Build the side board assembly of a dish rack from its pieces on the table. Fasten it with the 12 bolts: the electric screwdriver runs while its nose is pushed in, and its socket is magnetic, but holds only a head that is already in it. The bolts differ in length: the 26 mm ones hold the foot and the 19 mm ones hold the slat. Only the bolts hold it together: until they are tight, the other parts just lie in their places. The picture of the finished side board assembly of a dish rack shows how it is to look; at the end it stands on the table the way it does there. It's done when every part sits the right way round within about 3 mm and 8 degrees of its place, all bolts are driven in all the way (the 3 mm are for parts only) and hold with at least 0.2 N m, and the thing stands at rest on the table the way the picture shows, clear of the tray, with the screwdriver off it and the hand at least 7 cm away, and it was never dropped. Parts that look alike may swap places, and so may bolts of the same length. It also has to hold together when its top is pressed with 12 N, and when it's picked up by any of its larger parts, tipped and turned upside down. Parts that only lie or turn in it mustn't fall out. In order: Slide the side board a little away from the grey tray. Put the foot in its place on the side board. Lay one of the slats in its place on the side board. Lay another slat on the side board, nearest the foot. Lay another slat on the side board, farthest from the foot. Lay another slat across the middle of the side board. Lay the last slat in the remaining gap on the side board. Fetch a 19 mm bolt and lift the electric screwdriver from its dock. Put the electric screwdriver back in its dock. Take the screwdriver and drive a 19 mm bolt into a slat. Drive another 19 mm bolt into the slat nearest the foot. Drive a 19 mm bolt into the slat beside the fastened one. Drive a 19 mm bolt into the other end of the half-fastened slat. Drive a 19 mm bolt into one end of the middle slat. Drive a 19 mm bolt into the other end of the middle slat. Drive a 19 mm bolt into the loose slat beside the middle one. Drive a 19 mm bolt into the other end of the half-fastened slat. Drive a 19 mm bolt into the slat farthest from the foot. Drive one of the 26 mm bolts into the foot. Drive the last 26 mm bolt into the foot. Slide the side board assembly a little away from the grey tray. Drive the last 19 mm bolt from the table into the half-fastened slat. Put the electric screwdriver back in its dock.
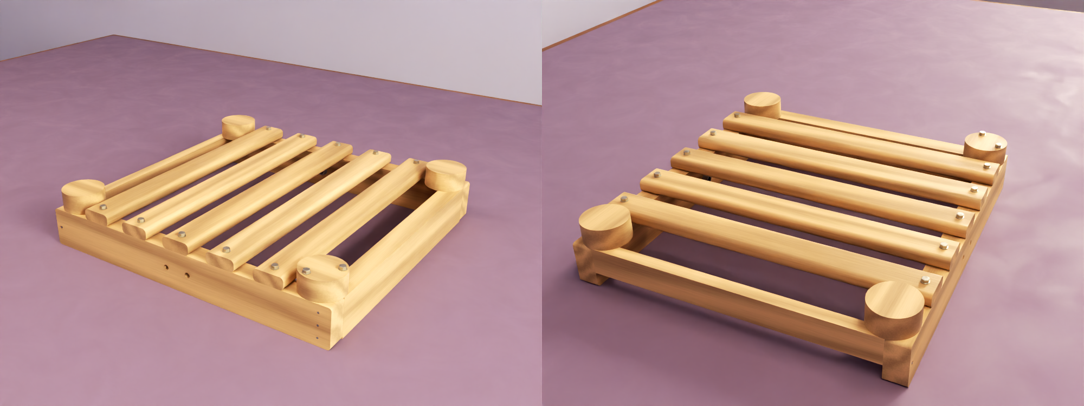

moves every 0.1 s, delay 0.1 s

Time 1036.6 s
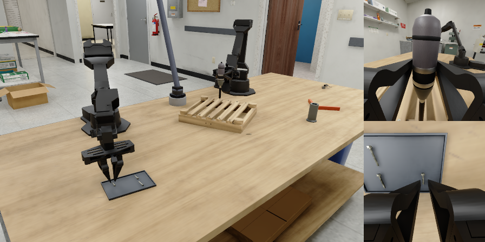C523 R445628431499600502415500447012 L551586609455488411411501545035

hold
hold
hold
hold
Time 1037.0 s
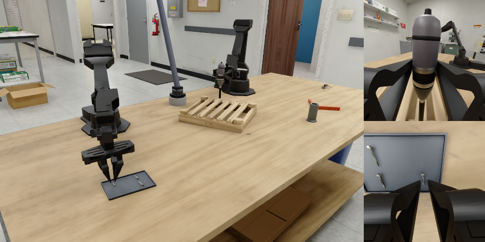C523 R445628431499600502415500447012 L551586609455488411411501545035

hold
hold
hold
hold
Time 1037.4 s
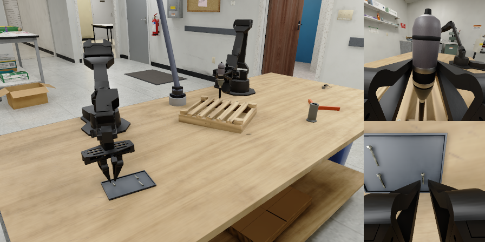C523 R445628431499600502415500447012 L551586609455488411411501545035

hold
hold
hold
hold
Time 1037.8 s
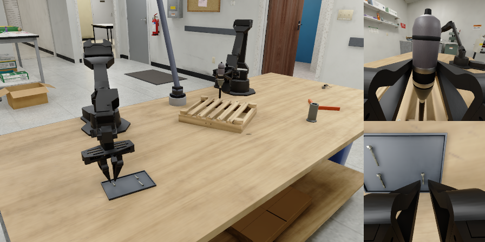C523 R445628431499600502415500447012 L551586609455488411411501545035

hold
hold
hold
hold
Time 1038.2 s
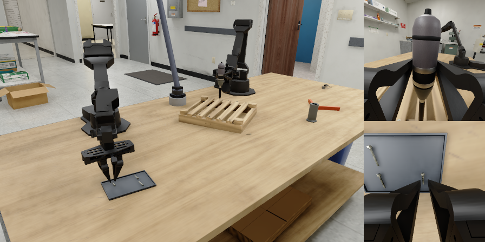C523 R445628431499600502415500447012 L551586609455488411411501545035

hold
hold
hold
hold
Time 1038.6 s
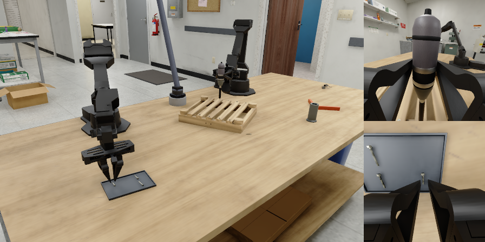C523 R445628431499600502415500447012 L551586609455488411411501545035

hold
hold
hold
hold
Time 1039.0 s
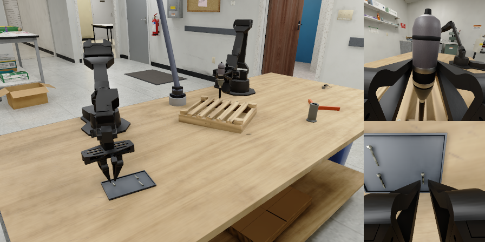C523 R445628431499600502415500447012 L551586609455488411411501545035

hold
hold
hold
hold
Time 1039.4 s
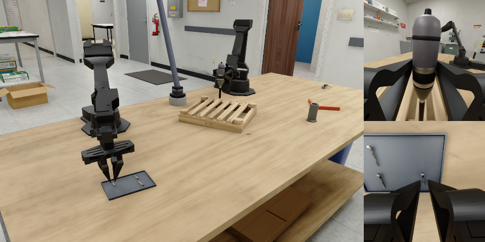C523 R445628431499600502415500447012 L551586609455488411411501545035

hold
R501482495495501498500 L500501499
R502488495 L500503499
R503493496495502497500 L500505499501500499500
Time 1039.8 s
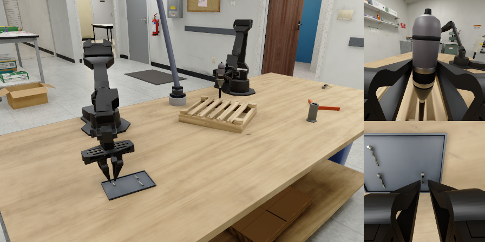C523 R445628431499600501415500447012 L551586609455489411411501545035

R503495496495502497500 L500505499
R502494497495502498500 L500505499
R502493497495502498500
R501492497495502498488 L501505499502499499500
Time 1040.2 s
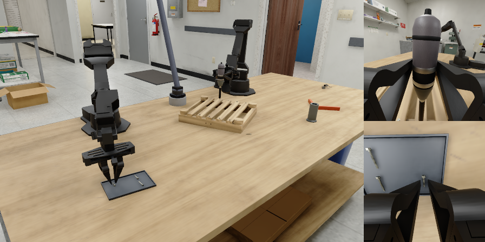C523 R446630431501600499414501448012 L551586609455489411411501545035

L501505499
L500506499
R502488497 L500506500502500498500
hold
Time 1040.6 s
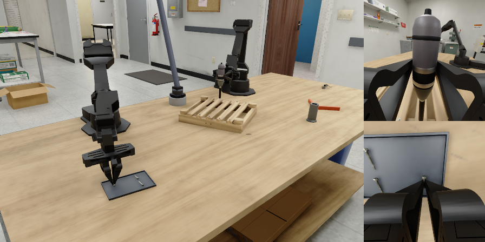C523 R446631431502600498414500449002 L551587609455489411411501545035

hold
L500506500
hold
hold
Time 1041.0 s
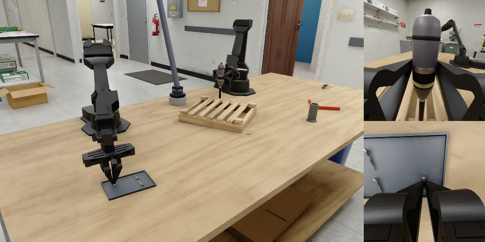C523 R446631431502600498414500449002 L551587609455489411411501545035

L501506499
hold
L501507499
hold
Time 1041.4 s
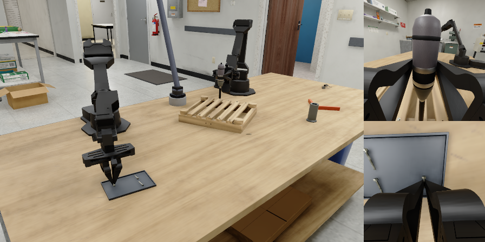C523 R446631431502600498414500449002 L551587609455489411411502545035

hold
L501506499
hold
L501506500
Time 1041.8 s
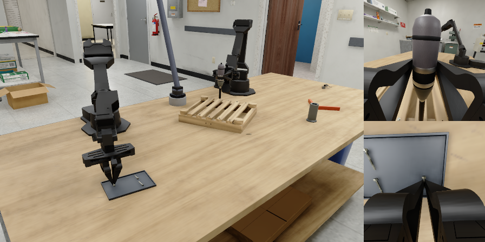C523 R446631431502600498414500449002 L551587609455489411411501545035

hold
L501507500
hold
L500507500
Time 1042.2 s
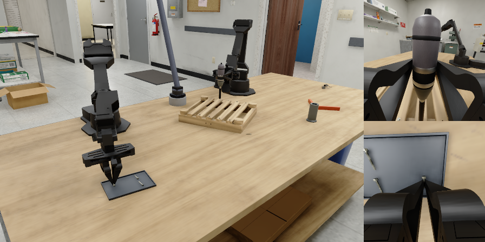C523 R446631431502600498414500449002 L551587609455489411411501545035

hold
hold
L500507500
hold
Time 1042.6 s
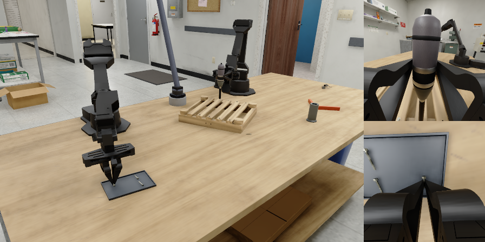C523 R446631431502600498414500449002 L551587609455490411411501545035

L500507500
hold
L501507500
hold
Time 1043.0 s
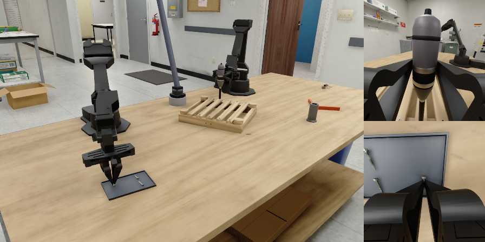C523 R446631431502600498414500449002 L551587609455490411411501545035

L501507500
hold
hold
hold
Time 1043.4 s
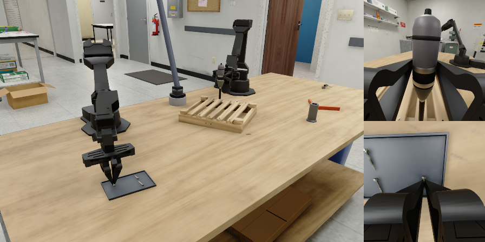C523 R446631431502600498414500449002 L551587609455490411411501545035

hold
L501507500
hold
hold
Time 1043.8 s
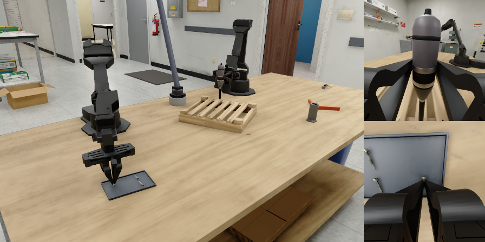C523 R446631431502600498414500449002 L551588609455490411411501545035

L501507500
hold
hold
hold
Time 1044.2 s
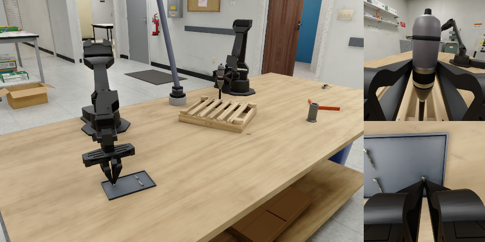C523 R446631431502600498414500449002 L551588609455490411411501545035

hold
hold
hold
hold
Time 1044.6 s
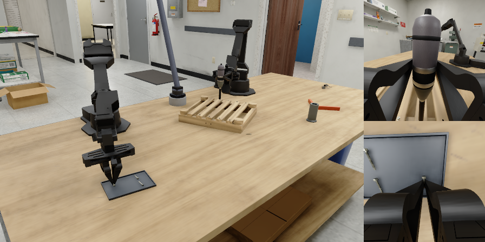C523 R446631431502600498414500449002 L551588609455490411411501545035

L501506501502500498500
hold
L501507500
hold
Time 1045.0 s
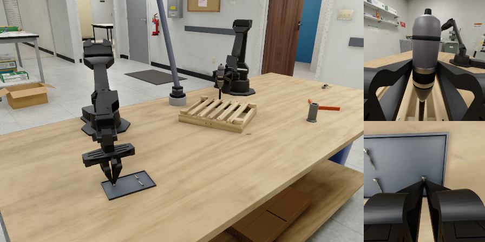C523 R446631431502600498414500449002 L550588609455490411411502545035

hold
hold
hold
L501507500
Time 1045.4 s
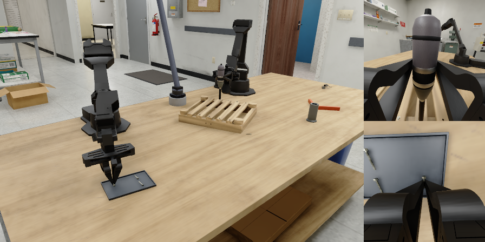C523 R446631431502600498414500449002 L551588609455490411411501545035

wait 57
R502487496
R502480495496500499500
R502469493494500498500
R505460494494499497500
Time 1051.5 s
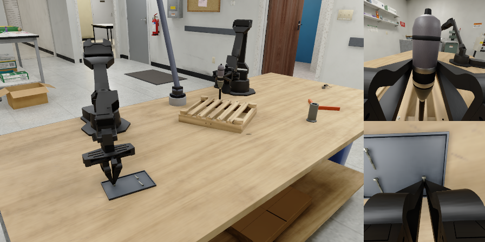C523 R446631432502600498414500449002 L551588609455490411411502545035

R509451495493497496500
R520449501493494493500
R533452510494489490500
R548455520495485485500
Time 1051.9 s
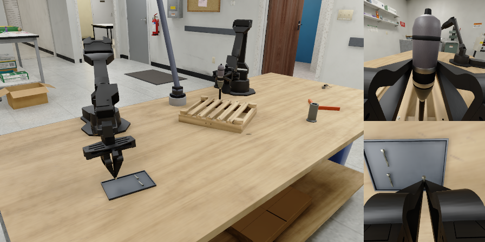C523 R450623433506600496417503445002 L551588609455490411411502545035

R558460530495482482500
R564463535496480480500
R567464537495480479500
R568465539495480479500
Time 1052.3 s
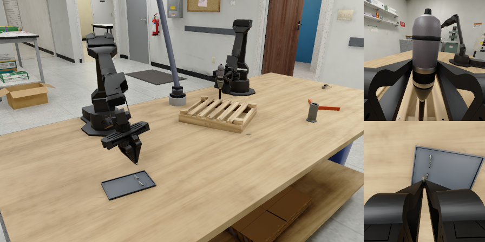C523 R467616443525597499432517429002 L551588609455490411411502545035

R568467542494480479500
R567469544494481479500
R565471546494482478500
R564472547494483478500
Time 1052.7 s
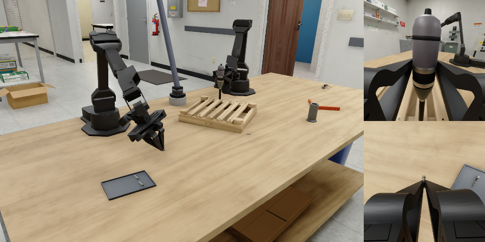C523 R487612456543590504453527416002 L551588609455490411411502545035

R562472547494484478500
R560470546494485478500
R559467546494486478500
R557462546494487478500
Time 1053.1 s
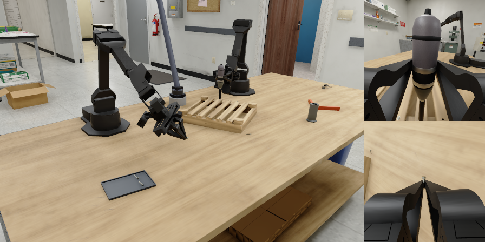C523 R506609470560579511475531408002 L551588609455490411411502545035

R556458546494487477500
R552456546494488478500
R547455545494489479500
R538459538495491482500
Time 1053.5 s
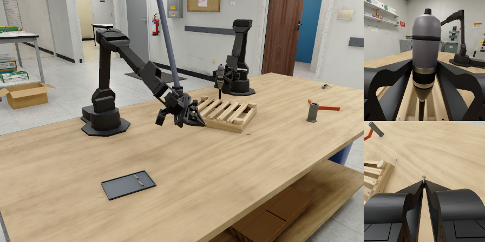C523 R522602484573567517495531405002 L551588609455490411411502545035

R529463529496494485500
R518469518
R510474509497499493500
hold
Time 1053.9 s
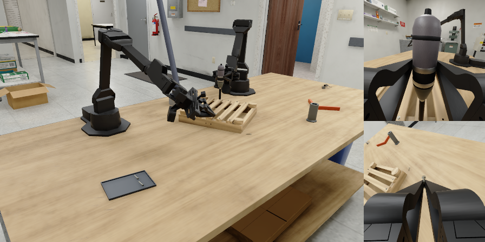C523 R529598491577560521503530405002 L551588609455490411411502545035

hold
hold
hold
hold
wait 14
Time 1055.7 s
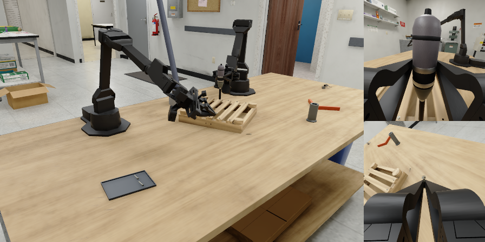C523 R530598491577560521503530405002 L551588609455490411411502545035

hold
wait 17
R503479502497500495500 L501505500
R507478506497499493500 L500500499500500500500
R514478513497498491500 L501496499499500502500
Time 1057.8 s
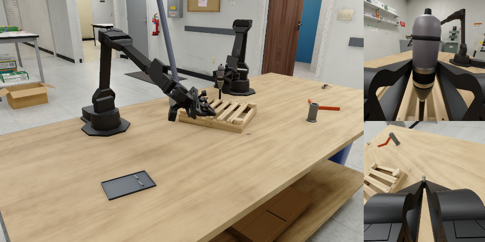C523 R530597491578559521504529404002 L551588609455490411411502545035

R524479523497497487500 L503495497499499504500
R533479532497496484500 L506495495501498507500
R540476540497496481500 L510497491504497510500
R545475544497496479500 L514499488507497514500
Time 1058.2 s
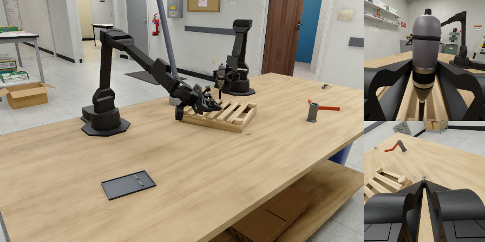C523 R539592499585548523512524404002 L552588608456489411410496544035

R548472546496497478500 L518500486509498517500
R549469547496499477500 L519501485510499519500
R550466546496501477500 L520500485510499519500
R550466546496503478500 L520496486509499519500
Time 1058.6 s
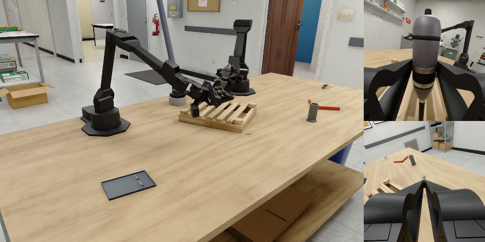C523 R553586514593529523520515403002 L558589605460490409412475541035

R550468546496505479500 L517485488505500517500
R550473545496507482500 L513475490501500513500
R549478543496509485500 L509468490498499508500
R547484540496510488500 L509461486494496502500
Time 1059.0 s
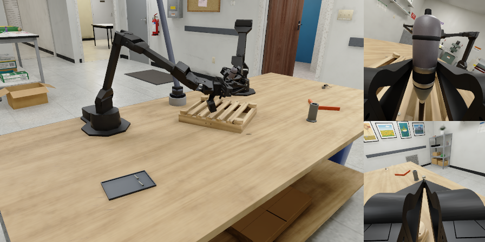C523 R568579527598512516516504401002 L563588602461492408417459538035

R543489537497510492500 L513458477492493498500
R537493533498509495500 L519456466492489494500
R528495526499506498500 L525455454492486491500
R519495519500504499500 L529453446492484489500
